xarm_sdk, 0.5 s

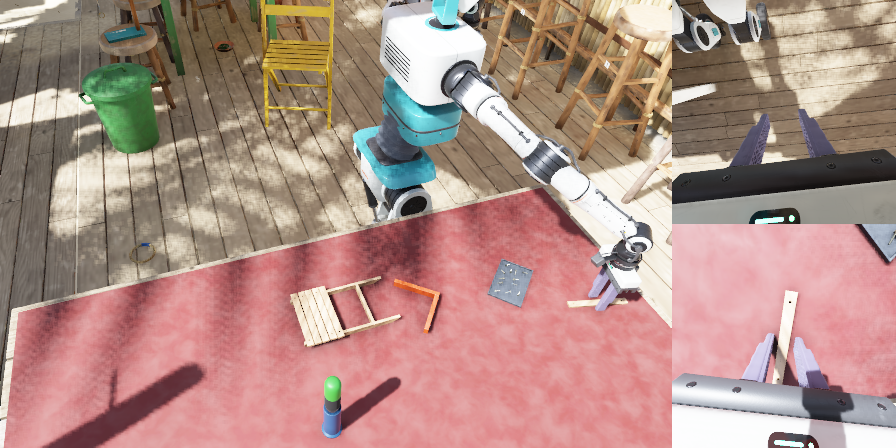R 253 -733 17, 0 0 -100, 27 96 0, 34. L 371 279 169, 0 0 -100, 0 100 0, 49. Base. Camera -747 -1258 1186, 25 65 -72, 94 -35 1
right.set_servo_cartesian([253.3, -733.5, 16.6, -179.8, 0.0, 164.3])
right.set_gripper_position(228)
left.set_servo_cartesian([370.8, 279.2, 169.2, -179.8, 0.2, -179.9])
left.set_gripper_position(327)
base.move(0.0, 0.0, 0.0)

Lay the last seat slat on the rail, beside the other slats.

right.set_servo_cartesian([253.3, -733.4, 14.1, -179.7, 0.0, 164.3])
right.set_gripper_position(2)
left.set_servo_cartesian([370.6, 279.2, 169.0, -179.8, 0.2, -179.9])
base.move(-0.2, 0.0, 0.0)
